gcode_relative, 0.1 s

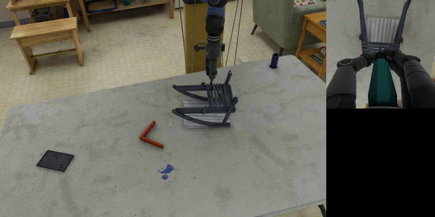R 829 -306 261, 0 -1 -100, -97 26 0, 18, tips 0 -24 176, 15 16 177, -15 18 177. Base. Camera 1867 -725 1038, -74 12 -66, 22 97 -7

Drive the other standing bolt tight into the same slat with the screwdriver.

G91 G1 X-0.8 Y-0.2 Z-5.6 A0.0 B0.0 C0.0 S2.8
